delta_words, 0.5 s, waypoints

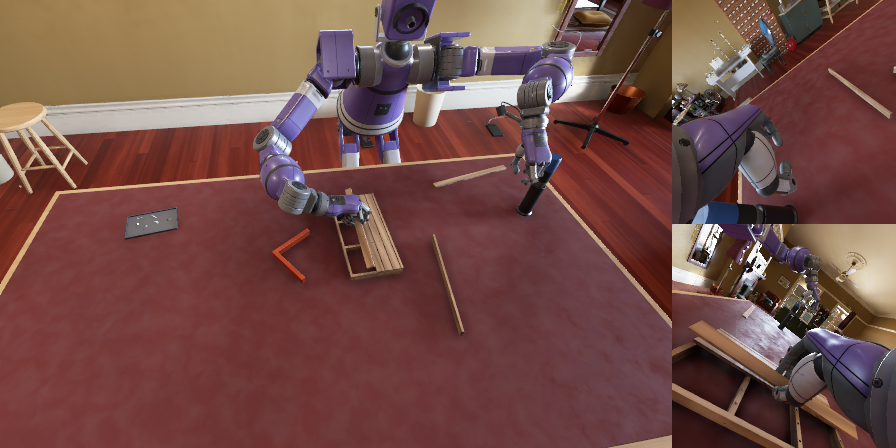R 75 730 697, 42 90 6, 89 -43 17, 15, tips 15 30 124, 24 61 125, 6 61 125, -10 43 56. L 528 612 755, 0 100 0, -14 0 99, 15, tips 17 -26 106, 17 -68 107, 6 -43 74, -10 -40 66. Base. Camera 789, 1 73 68, 100 -2 0

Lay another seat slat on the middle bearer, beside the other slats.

R left 1 down 18 ccw 1 close 15t501519494i499491497m500490496r500500500 L right 0 open 1t500500501i500500500m500500500r500500500 B500500500
